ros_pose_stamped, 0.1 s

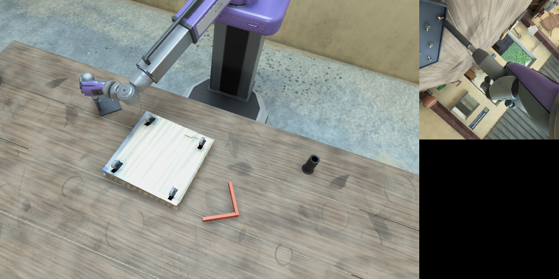R 611 -431 161, -65 -76 -5, 76 -63 -18, 0, tips 34 65 102, 19 33 74, 6 29 74, -8 26 69, -19 27 71. Base. Camera 1275 283 1107, -51 -14 -85, -35 94 5
pose: {position: {x: 0.6107, y: -0.4311, z: 0.1610}, orientation: {x: 0.627, y: 0.362, z: -0.649, w: 0.233}}
gripper: {position: 0.0000}
thumb: {thumb_x: 0.0344, thumb_y: 0.0654, thumb_z: 0.1015}
index: {index_x: 0.0186, index_y: 0.0326, index_z: 0.0744}
middle: {middle_x: 0.0056, middle_y: 0.0291, middle_z: 0.0737}
ring: {ring_x: -0.0082, ring_y: 0.0257, ring_z: 0.0693}
little: {little_x: -0.0195, little_y: 0.0274, little_z: 0.0709}
base: {forward: 0.0000, left: 0.0000, turn_left: 0.000}

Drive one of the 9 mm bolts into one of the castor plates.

pose: {position: {x: 0.6055, y: -0.4279, z: 0.1603}, orientation: {x: 0.629, y: 0.364, z: -0.647, w: 0.231}}
gripper: {position: 0.0002}
thumb: {thumb_x: 0.0327, thumb_y: 0.0692, thumb_z: 0.0996}
index: {index_x: 0.0191, index_y: 0.0318, index_z: 0.0730}
middle: {middle_x: 0.0054, middle_y: 0.0290, middle_z: 0.0743}
ring: {ring_x: -0.0091, ring_y: 0.0287, ring_z: 0.0533}
little: {little_x: -0.0176, little_y: 0.0264, little_z: 0.0479}
